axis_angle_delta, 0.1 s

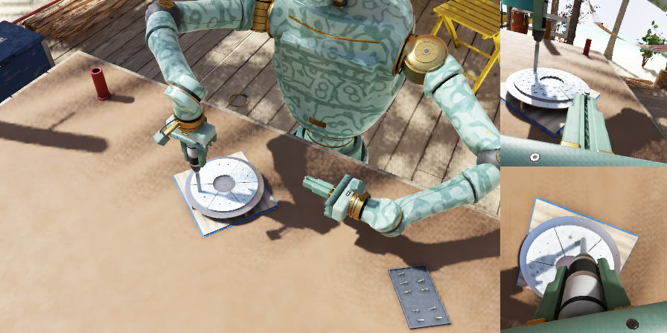R 586 -157 169, 0 0 -100, 1 -100 0, 33. L 473 109 121, -7 -99 -7, -100 7 0, 2. Base. Camera 1157 340 976, -57 -34 -75, -51 86 0

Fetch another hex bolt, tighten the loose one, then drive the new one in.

right position: 0.0 0.0 -0.4; rotation: 0.74 0.57 -0.36 0.2; gripper: 2.3
left position: 0.1 0.0 0.0; gripper: 0.3
